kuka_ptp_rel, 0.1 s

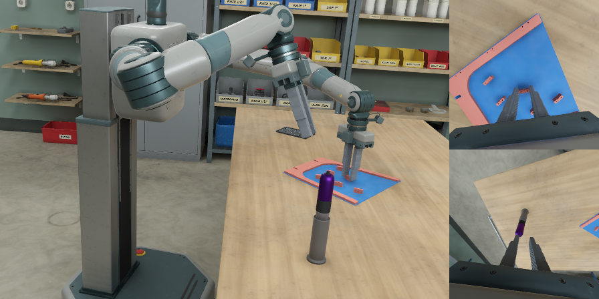R joints 101 67 -77 118 -99 99 -122, 585 -419 312, 40 -14 -90, 19 98 -6, 27. L joints 82 17 -93 68 -95 83 -88, 725 93 25, 0 0 -100, 65 -76 0, 28. Torso joints 634. Base. Camera 623 -1531 632, -19 93 -33, 97 22 6

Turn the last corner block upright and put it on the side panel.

L: PTP_REL {A1 -0.07, A2 -0.03, A3 -0.03, A4 -0.02, A5 -0.05, A6 -0.07, A7 0.02}
L: GRIP(0.2)
